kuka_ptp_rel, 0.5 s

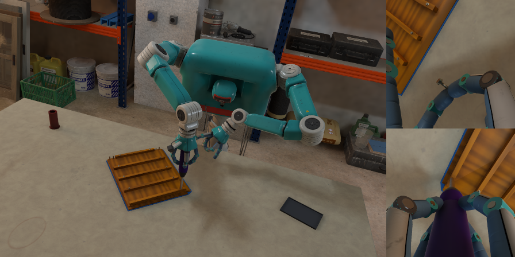R joints 107 28 -109 68 -58 67 30, 542 -79 164, 0 2 -100, -94 -34 0, 29, tips 0 -21 122, 21 0 122, 0 22 122, -21 0 122. L joints 69 35 -87 129 -148 56 -36, 321 -30 87, 27 -60 -76, -91 -41 0, 0, tips 0 6 110, 82 0 119, 0 -5 111, -75 0 122. Torso joints 415. Base. Camera 1486 69 915, -84 -12 -53, -21 97 12

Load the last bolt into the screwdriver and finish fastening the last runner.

R: PTP_REL {A1 1.38, A2 0.89, A3 0.57, A4 0.78, A5 0.49, A6 1.21, A7 0.21}
R: GRIP(14.1)
R: SET_index({index_x 0.0, index_y 0.0, index_z -1.0})
L: PTP_REL {A1 -0.01, A2 0.00, A3 -0.02, A4 0.14, A5 -0.12, A6 0.12, A7 0.10}
